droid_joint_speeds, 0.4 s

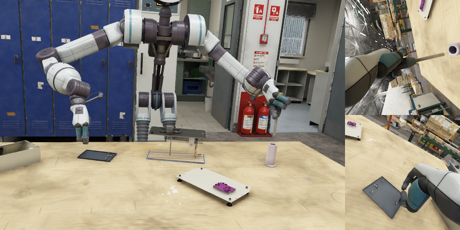R joints 33 66 -35 107 43 -47 44, 635 -413 64, 0 12 -99, 100 -5 0, 0, tips 24 46 133, 28 71 136, 9 54 92. L joints 39 49 -22 108 0 -53 -18, 798 464 276, 57 72 -39, -80 60 -5, 0, tips 84 -118 98, 31 -44 88, 8 -46 78. Torso joints 517. Base. Camera 1966 -312 532, -95 20 -24, 19 98 6

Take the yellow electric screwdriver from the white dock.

[0.00, 0.00, 0.00, 0.00, 0.00, 0.00, 0.00, 1.00, 0.000, 0.000, 0.000, 0.000, 0.000, 0.000, 0.000, 0.000, 0.000, 0.01, 0.01, 0.00, 0.00, 0.03, -0.01, -0.01, 1.00, 0.000, 0.000, 0.000, 0.000, 0.000, 0.000, 0.000, 0.000, 0.000, 0.000, 0.000, 0.000, 0.000]
